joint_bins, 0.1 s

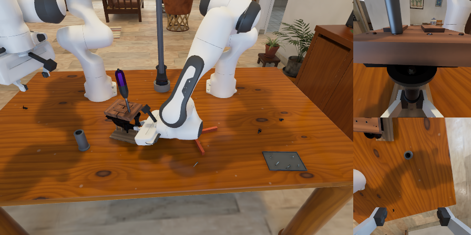R joints 10 -24 -17 143 -7 60 -72, 471 -421 327, -1 0 -100, 94 -35 -1, 80. L joints 18 44 19 116 91 64 21, 422 -111 65, -36 -91 -19, -93 37 0, 12. Camera 1118 3 669, -78 6 -63, 7 100 1

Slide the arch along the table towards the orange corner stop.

128 128 128 128 128 128 128 255 127 127 127 129 126 129 128 6
